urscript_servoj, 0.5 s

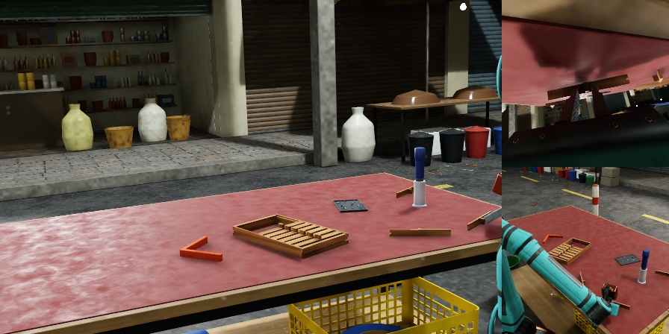R joints 68 -9 139 65 64 -122, 391 -324 27, 79 22 -58, -27 96 0, 24. Base. Camera -666 1140 532, 85 -50 -19, -52 -85 -5
servoj([1.1794, -0.1574, 2.4248, 1.1258, 1.1097, -2.1257])
rq_move(200)
set_base([0.000, 0.000, 0.0000])

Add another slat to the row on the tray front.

servoj([1.1456, -0.1429, 2.4337, 1.1542, 1.0764, -2.1380])
set_base([0.000, 0.000, -0.0001])
